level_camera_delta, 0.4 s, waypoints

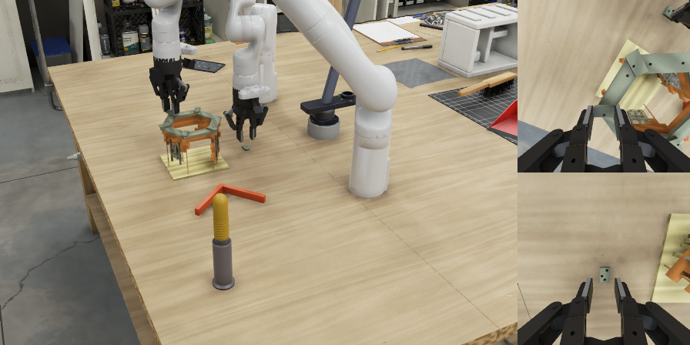R -38 773 1526, 0 100 -1, -91 -1 -41, 30. L -247 667 1489, -2 100 0, 79 1 -61, 28. Camera 827, 0 51 86, 100 0 0

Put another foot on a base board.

R500499500 L500504500500499500490
